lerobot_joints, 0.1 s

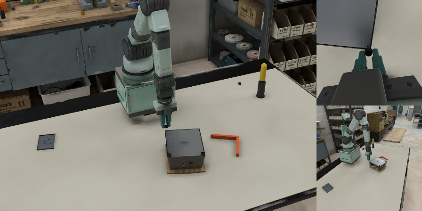R joints -4 33 0 140 0 7 4, 305 -10 126, -1 0 -100, -1 -100 0, 17. Camera 1723 -533 1198, -79 28 -54, 35 94 -3
{"j1.pos": -3.7, "j2.pos": 33.1, "j3.pos": 0.1, "j4.pos": 140.1, "j5.pos": 0.0, "j6.pos": 7.1, "j7.pos": 3.9, "grip.pos": 18}

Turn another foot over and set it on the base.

{"j1.pos": -3.8, "j2.pos": 33.7, "j3.pos": 0.2, "j4.pos": 140.0, "j5.pos": 0.0, "j6.pos": 6.5, "j7.pos": 4.0, "grip.pos": 13}
